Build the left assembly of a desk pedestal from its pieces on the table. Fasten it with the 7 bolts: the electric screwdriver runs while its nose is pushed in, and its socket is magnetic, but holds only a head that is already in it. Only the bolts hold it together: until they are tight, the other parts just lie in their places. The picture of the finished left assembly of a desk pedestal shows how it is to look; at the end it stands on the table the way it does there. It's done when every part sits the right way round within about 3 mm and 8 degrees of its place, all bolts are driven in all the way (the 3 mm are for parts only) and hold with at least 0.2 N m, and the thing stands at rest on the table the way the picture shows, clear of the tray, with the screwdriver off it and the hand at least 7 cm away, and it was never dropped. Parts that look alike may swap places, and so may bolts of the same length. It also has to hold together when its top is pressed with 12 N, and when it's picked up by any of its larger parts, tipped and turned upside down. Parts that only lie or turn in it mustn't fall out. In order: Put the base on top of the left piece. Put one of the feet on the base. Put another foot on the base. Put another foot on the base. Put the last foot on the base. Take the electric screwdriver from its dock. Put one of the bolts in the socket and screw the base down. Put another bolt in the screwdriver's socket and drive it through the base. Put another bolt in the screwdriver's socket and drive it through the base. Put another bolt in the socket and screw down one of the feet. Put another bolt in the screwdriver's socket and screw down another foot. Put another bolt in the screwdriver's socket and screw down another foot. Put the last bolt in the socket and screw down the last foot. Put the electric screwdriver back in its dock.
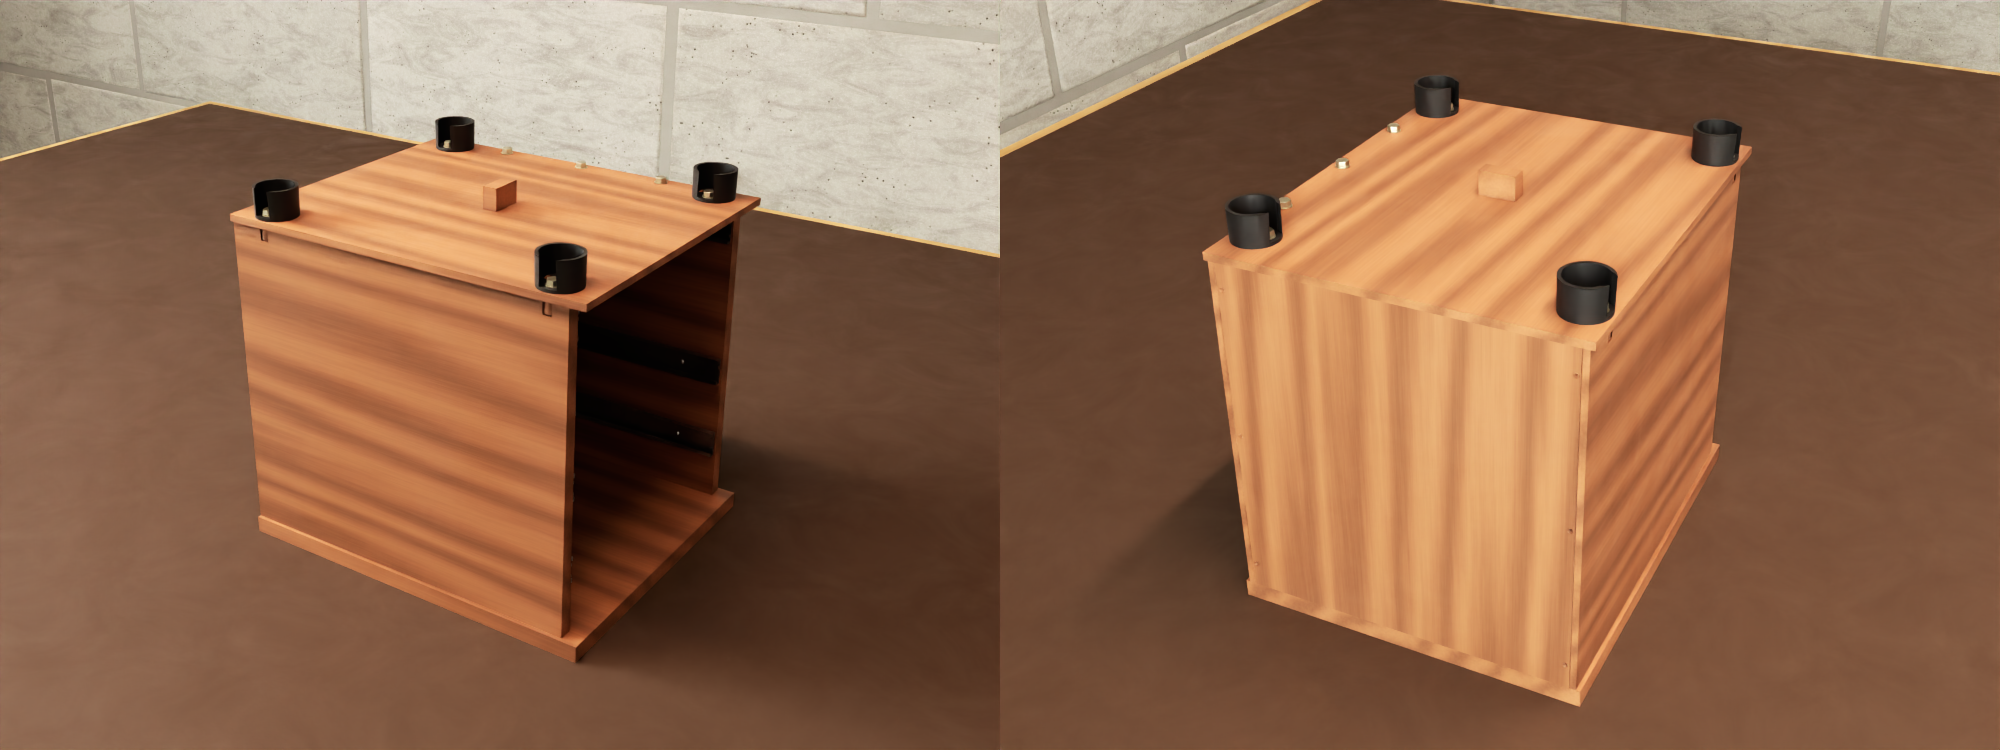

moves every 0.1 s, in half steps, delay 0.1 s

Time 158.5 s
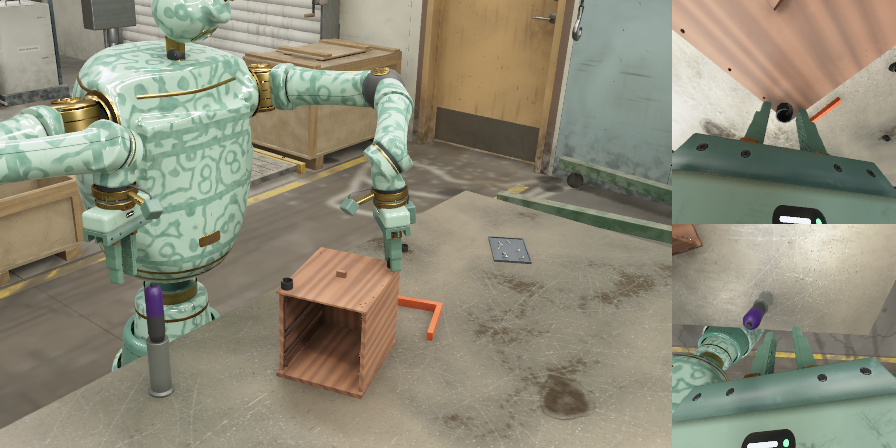C523 R417639508499600499461499408024e346591501 L532656560511599502483500598036e528586630

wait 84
L498496502
L498490502
L500480502
L500472502
L500468512
L504470532500498500500
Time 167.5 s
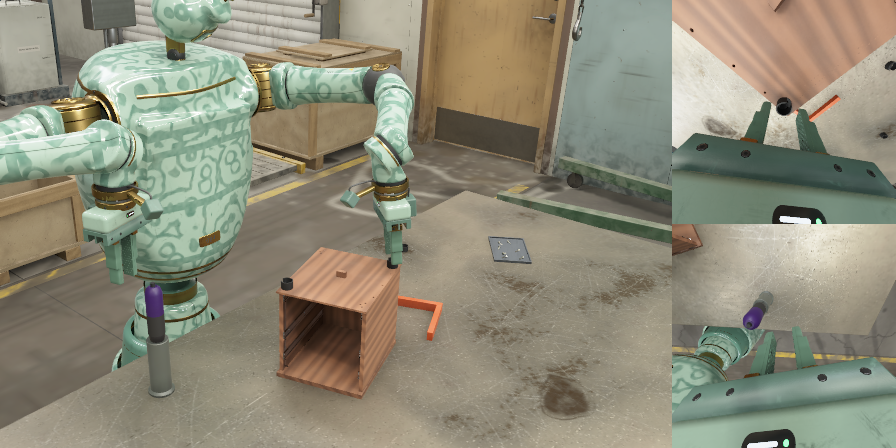C523 R417639508499600499461499408024e346591501 L533651561511599502483500598036e528583631

L509480555
L516492581500498502500
L519500598
L521502608499498504500
L522502612499498504504
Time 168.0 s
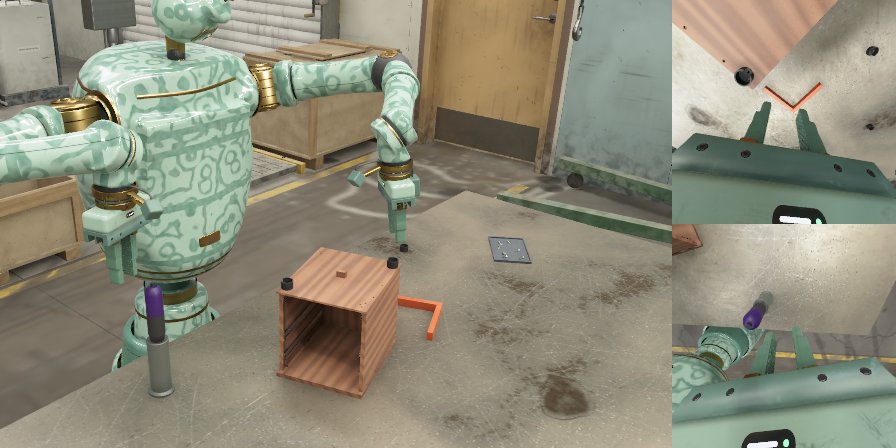C523 R417639508500600500461499408024e346591501 L536648579510599501481501598036e534580647

L522504612
L521506608503500504497
L519508610501498504500
L519512608501498504500
L519522606501498504500
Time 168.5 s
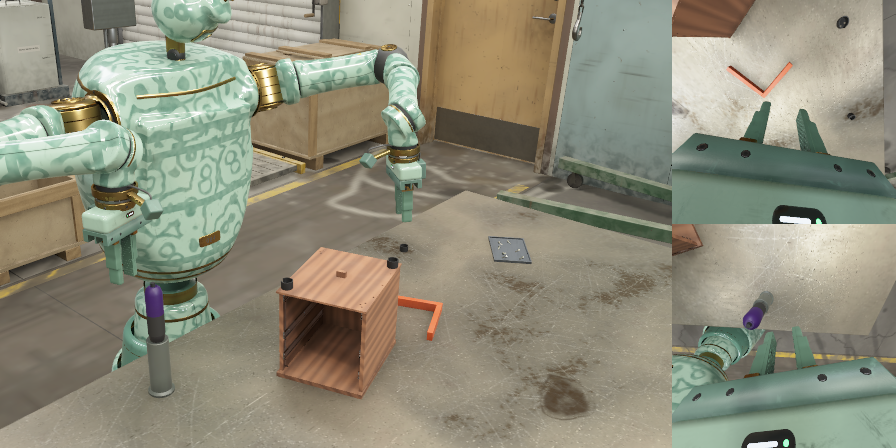C523 R417639508500600500461499408024e346591501 L542650608507600500480501598037e535581676

L517534601
L514546595500498502500
L514554591501498504504
L516558591
L518560590500498502497
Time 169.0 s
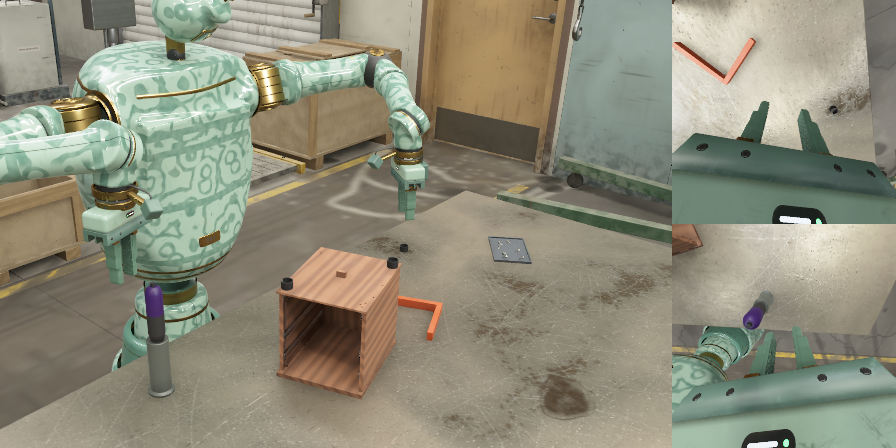C523 R417638508500600500461499408024e346591501 L546661634504600500479501598041e528588700

L518558590500498502500
L518558592501498504500
L516558591
L516558591500498502500
L515558589
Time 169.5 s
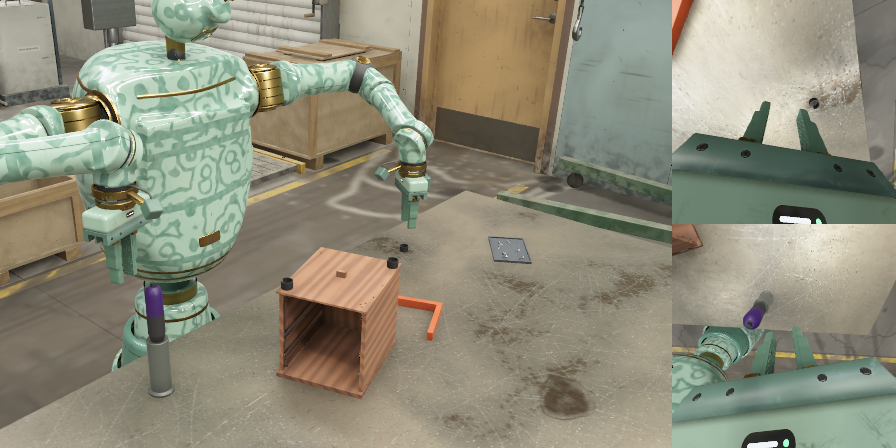C523 R417638508500600499461499408024e346591501 L551677658501600500477501597038e518595716

L511556577500498502504
L508550562
L506540542
L504528522
L502516508
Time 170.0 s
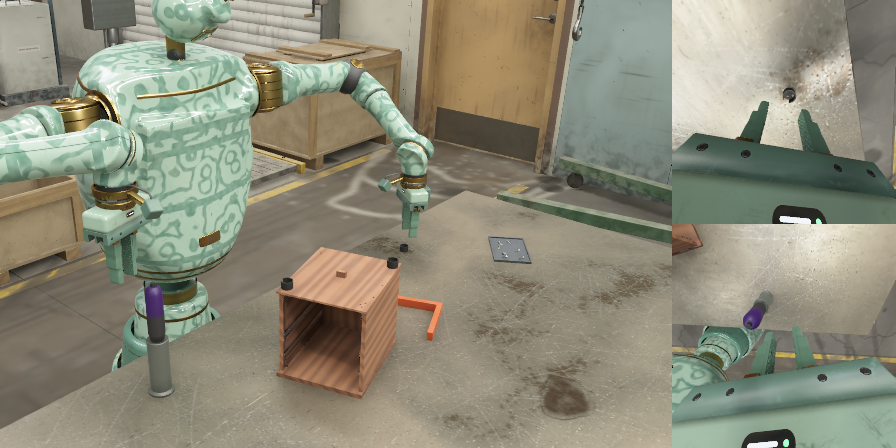C523 R417638508500600499461499408024e346591501 L553690674500600500476500597042e512598721

hold
hold
L500498500500500500503
hold
L500500500500500500495
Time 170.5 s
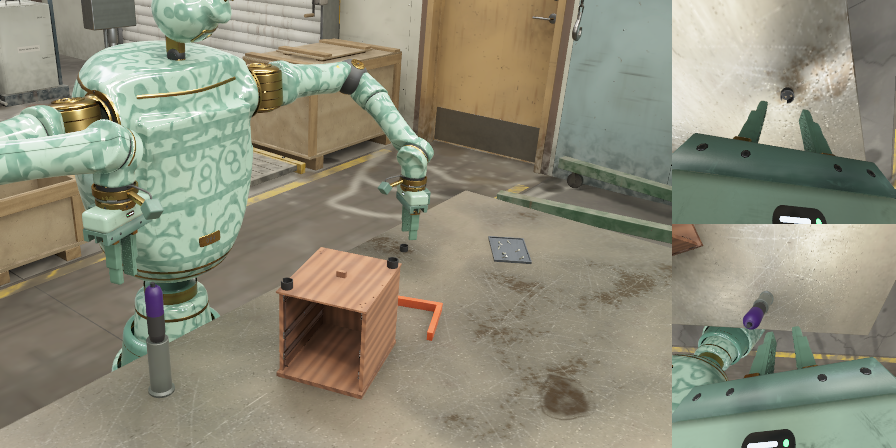C523 R417638508500600499461499408024e346591501 L554691675500600500476500597045e513598721

hold
hold
L500498500
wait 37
L498502500
L496510501
L492518502
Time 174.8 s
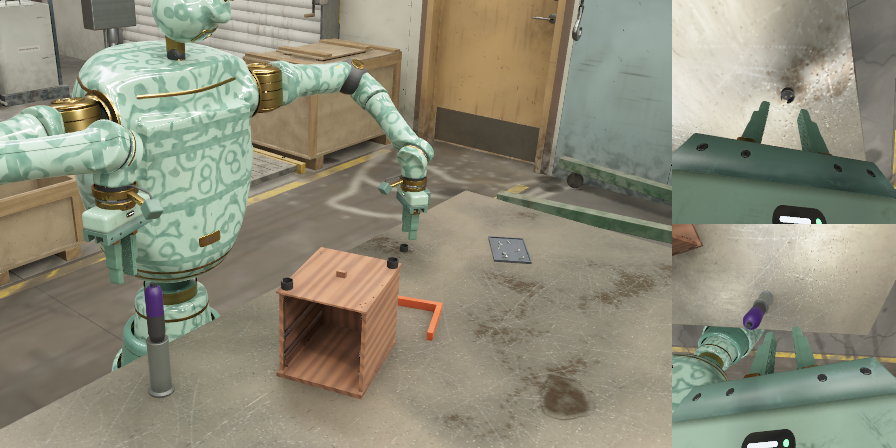C523 R417638508500600499461499408024e346591501 L554692674500600500476500597041e513598720

L490528502500502500500
L490534500e507510495
L490534500
L494526499
L494516501
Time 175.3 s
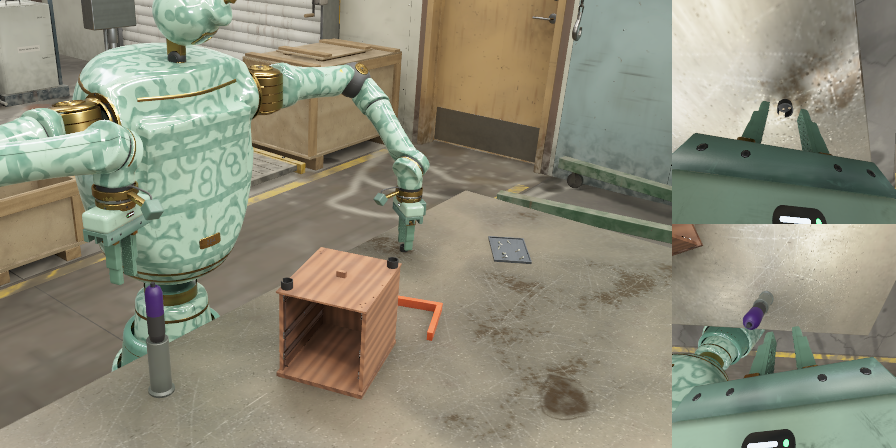C523 R417639508500600499461499408024e346592501 L551700674500600500477500597041e515600719

L496508503
hold
L500500500
L500500500498500500460
hold
L500498500500500500500
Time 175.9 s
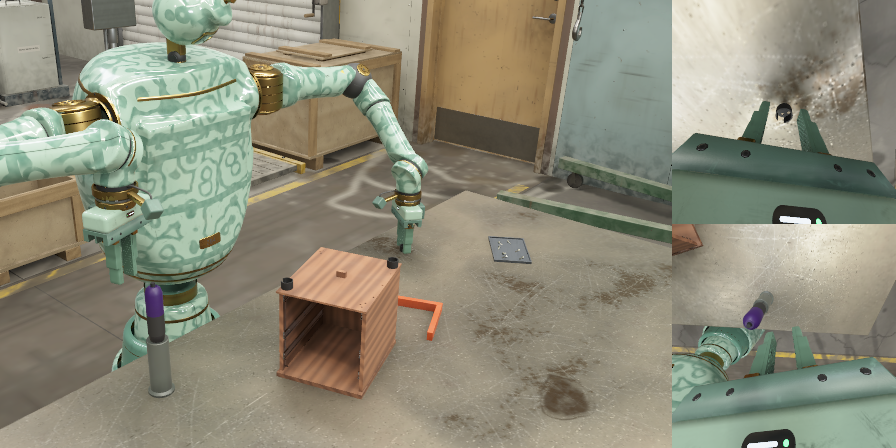C523 R417638508500600499461499408024e346592501 L551701675500600499477501597026e515600718

hold
hold
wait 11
L500498500
L500492502
L500482500
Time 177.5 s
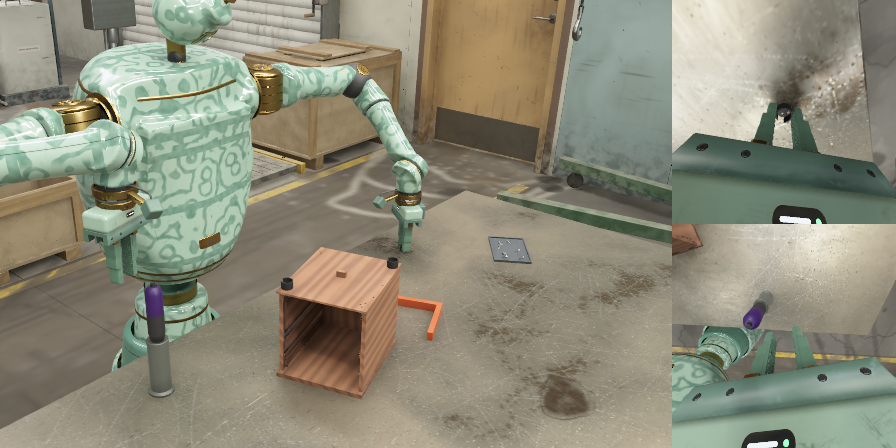C523 R417638508500600499461499408024e346592501 L551701675500600499477500597022e515600718

L497472496500496500500
L491462485500488500500
L484452470500476500500
L477444454500462500500
L470440441500450500500
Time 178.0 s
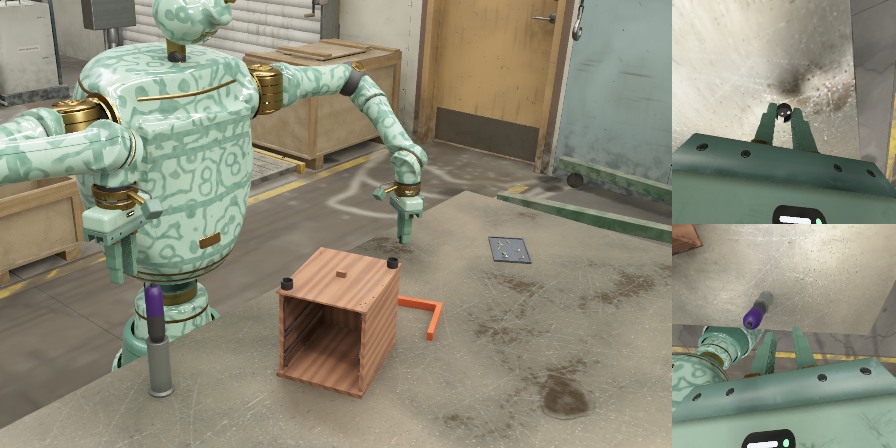C523 R417638508499600499461499408024e346592501 L549693671500600499468501595022e512599721

L464436432500442500500
L462436428500440502500
L463436426500438502500
L465436425498436500500
L463436426498438500500
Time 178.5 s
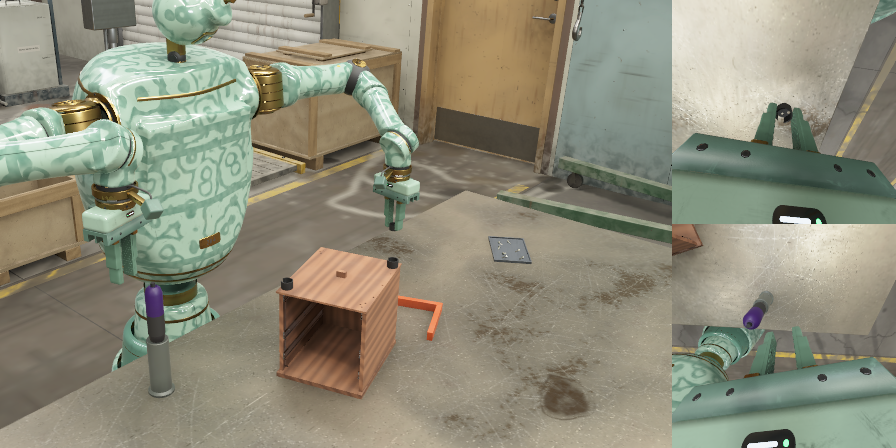C523 R417638508499600499461499408024e346592501 L541676654500600500425500567022e516598718

L461434426500438500500
L463434426500438502500
L463436424500436502500
L463440424498438500500
L461444424498438500500
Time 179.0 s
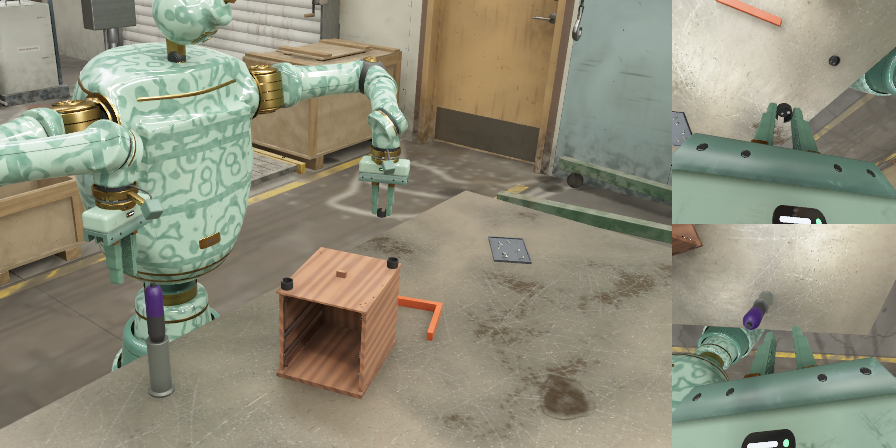C523 R417638508499600499461499408024e346592501 L531659634500600500401500515022e525594706

L460454422500440500500
L460466418500440500500
L457478413498440500500
L452488411498438500500
L452492408498436500500
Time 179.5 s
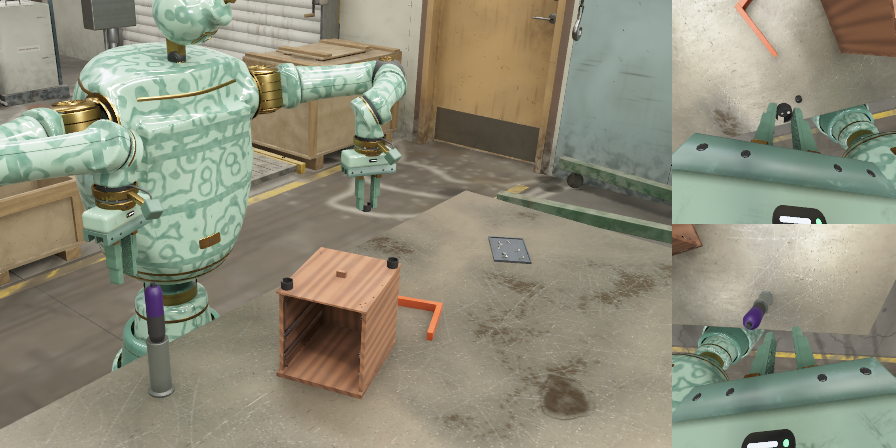C523 R417639508499600499461499408024e346592501 L520648612500600501408500461022e534590683

L453490405498436500500
L455488405498438500500
L455490407498438500500
L456492411498440500500
L459498414500442500500
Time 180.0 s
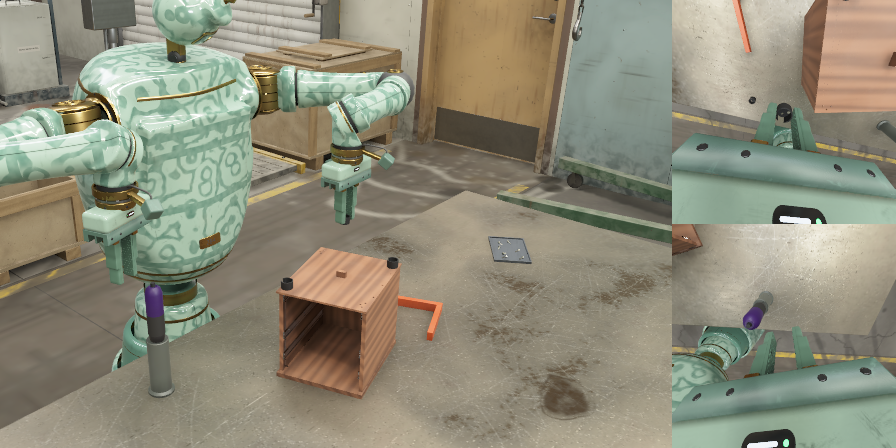C523 R417638508499600499461499408024e346592501 L508646588500600501445500417022e536592654

L466504427500450500500
L474512448498462498500
L484514469498478498500
L493514487498490500500
L500510498
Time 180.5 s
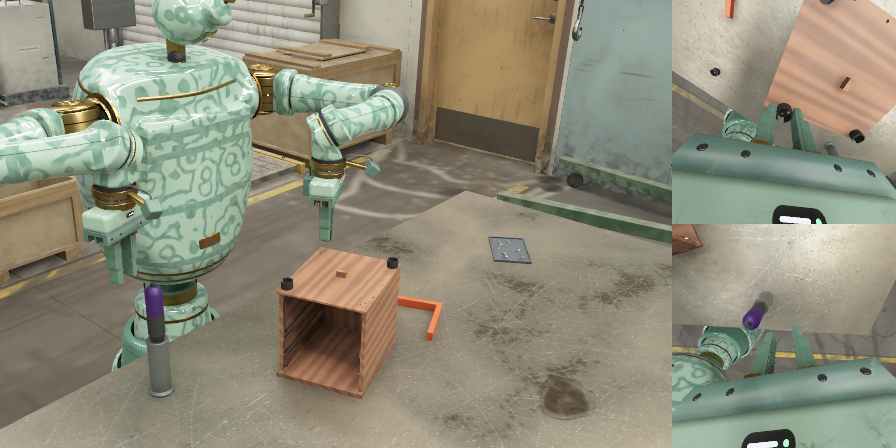C523 R417639508499600499461499408024e346592501 L500647571500600501481501402022e532595636

hold
L500500500
hold
hold
hold
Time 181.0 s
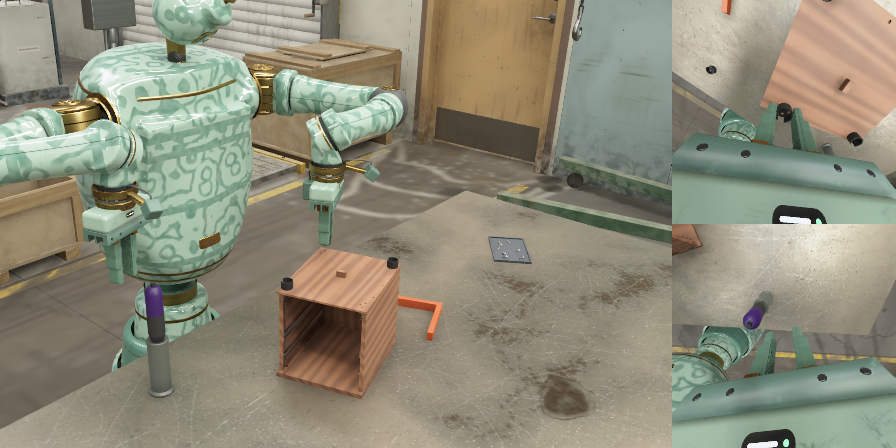C523 R417638508500600499461499408024e346592501 L499649570499600500482500402022e532597635

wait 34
L498500502
L499502504
L499504506
L497506507
L497508507
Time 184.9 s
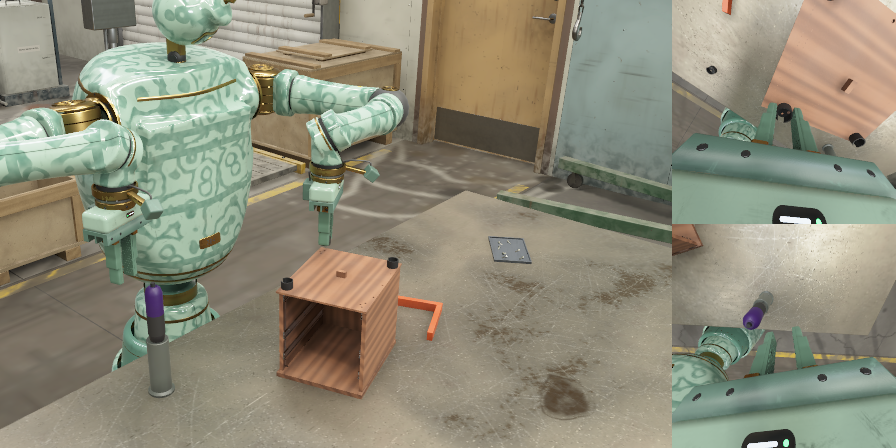C523 R417638508500600499461499408024e346592501 L499649571499600500482500402022e532597636

L498508509
L498508509
L498508509
L497508507
L497508507
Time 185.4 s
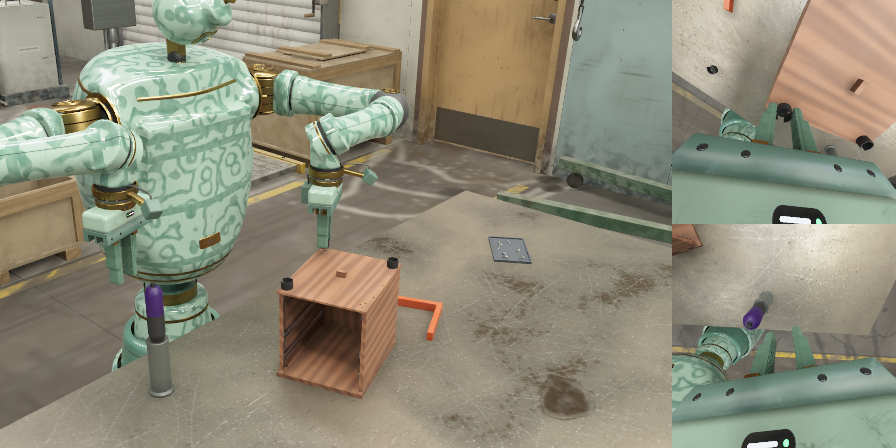C523 R417638508500600499461499408024e346592501 L499652573499600500482500402022e532599637

L497508507
L499508506
L499506504
L498506502
L498506500
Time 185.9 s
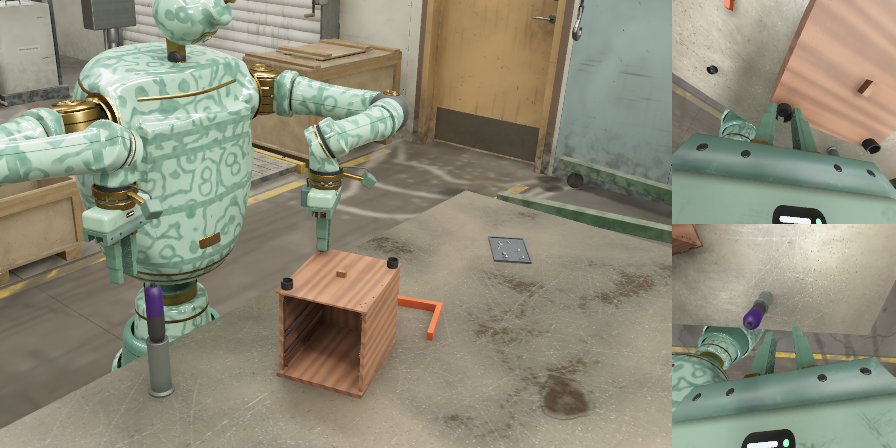C523 R417638508500600499461499408024e346592501 L498654574499600500482500402022e533600638

hold
L500502500
hold
L500500502
L498500502
hold
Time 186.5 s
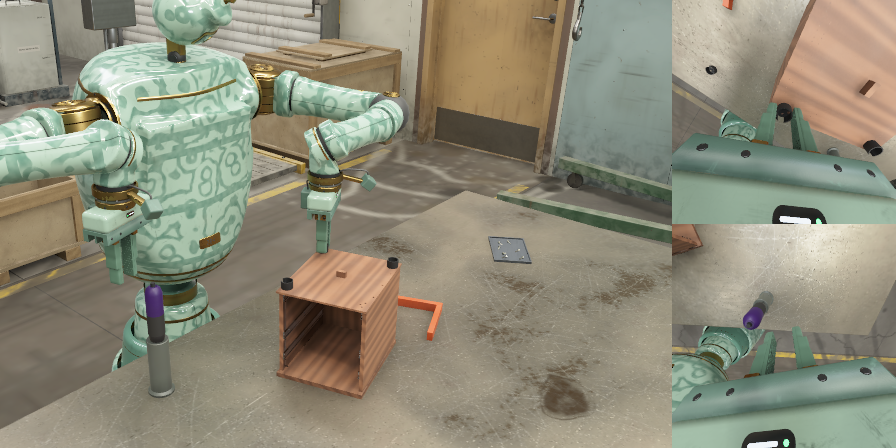C523 R417639508500600499461499408024e346592501 L498655574499600500482500402022e532601638

L498502498
hold
L500502502
L500504502
L500504502
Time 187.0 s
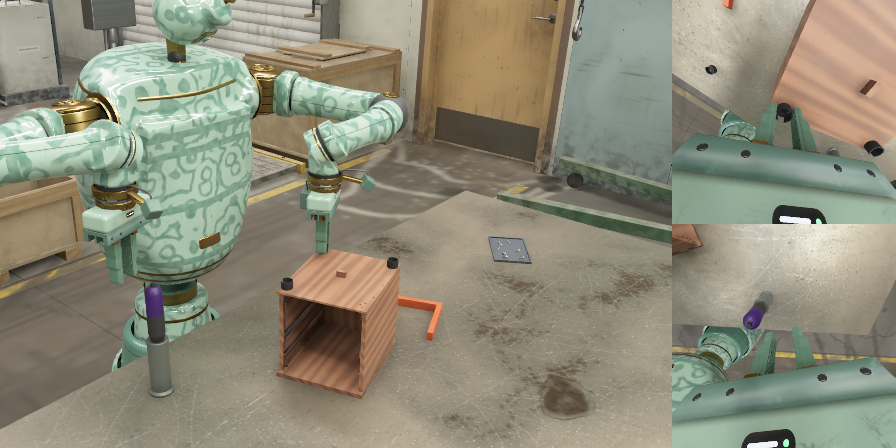C523 R417638508500600499461499408024e346592501 L498655574499600500482500402022e532601638

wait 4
L500504500
hold
hold
L500504502500500500515
L500502502
L500498500
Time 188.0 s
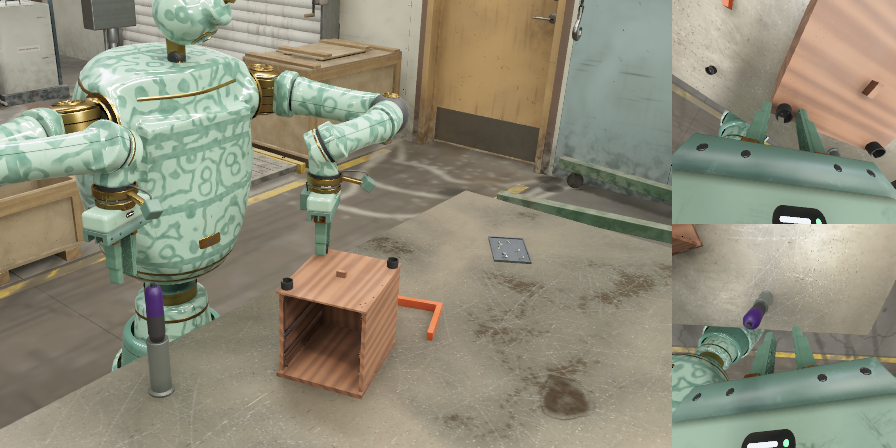C523 R417639508499600499461499408024e346592501 L498656575499600500482500402037e532601638

L500494500
hold
hold
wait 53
L498496500
L500490500
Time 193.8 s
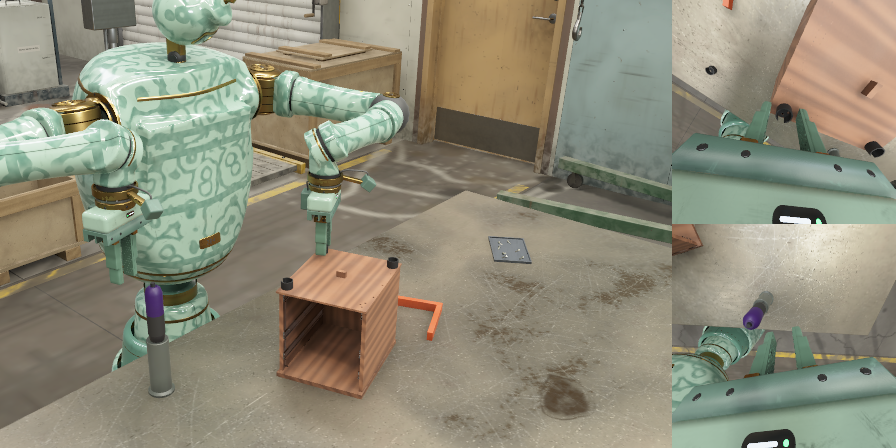C523 R417638508500600499461499408024e346592501 L498655575499600500482500402037e533601638

L500478502
L503470506
L511466516
L524466530
L542474547
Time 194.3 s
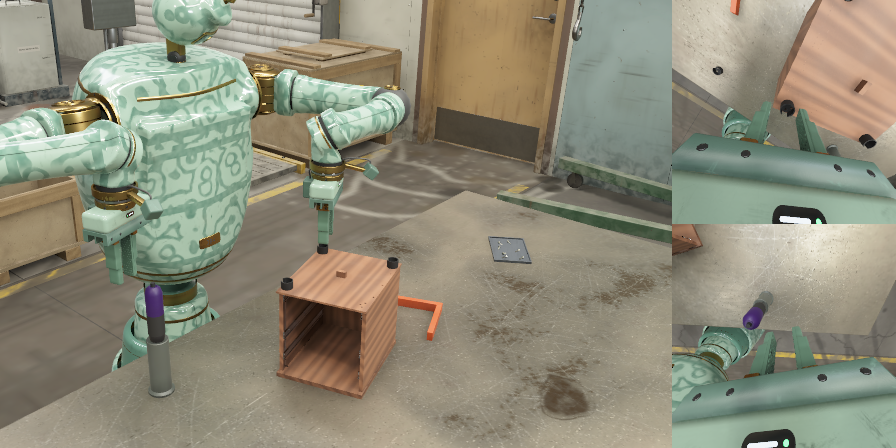C523 R417639508500600499461499408024e346592501 L500649577499600500482500402037e533597640

L557482562
L567488573
L568490576
L565490575
L570488576
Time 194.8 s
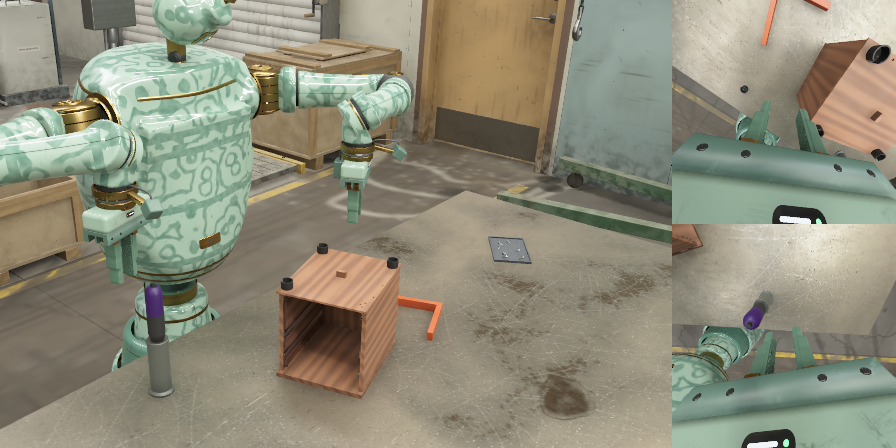C523 R417639508500600500461499408024e346592501 L516645594499600500482499402037e537594661

L572488576
L574488577
L574490577
L572490578
L574490577
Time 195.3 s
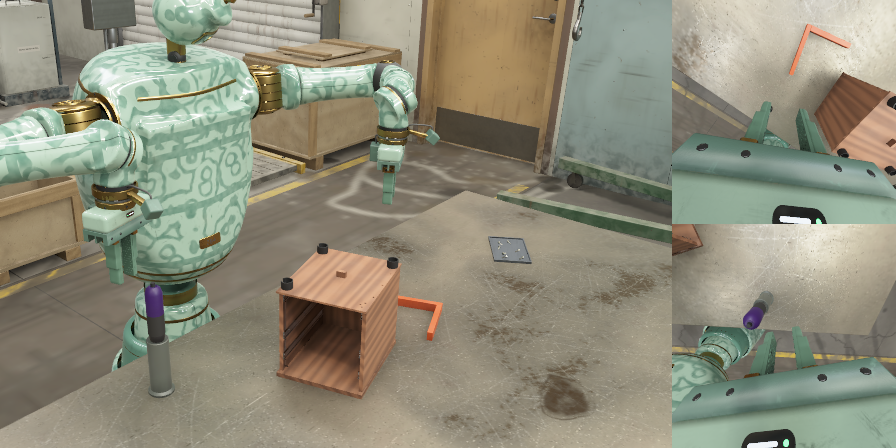C523 R417638508500600499461499408024e346592501 L535642614499600499482499402037e534592684

L572492578
L567492575
L559490564
L544492549
L531494533
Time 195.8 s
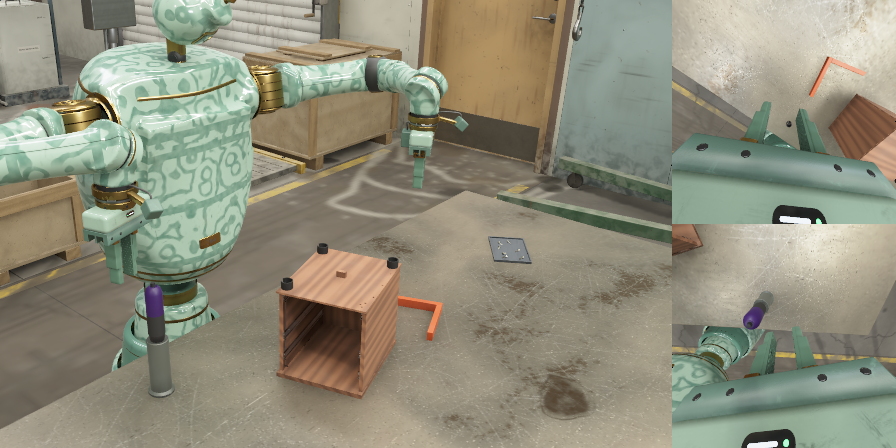C523 R417638508500600499461499408024e346592501 L553640633499600499482499402037e528591700

L516498517
L505498505
hold
hold
hold
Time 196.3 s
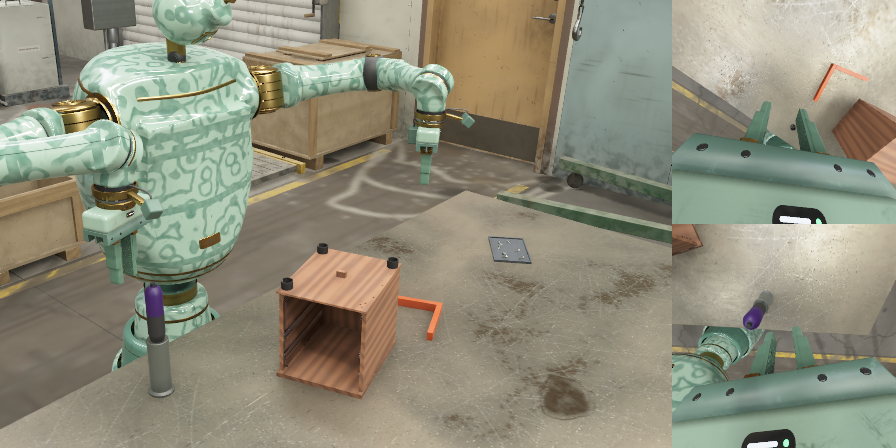C523 R417638508500600499461499408024e346592501 L556639636499600500482500402037e527591702

hold
B500502500
B500508500
L500500502 B500517500
B500526500
B501535500
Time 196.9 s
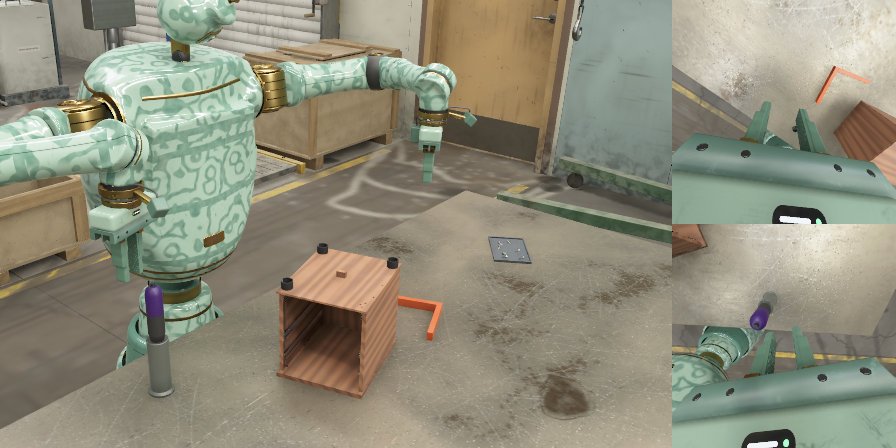C523 R420639512500600500461500408024e348592504 L558639639500600500482500402037e529591705

B501542499
B500547499
B500552500
B501556500
B501559500
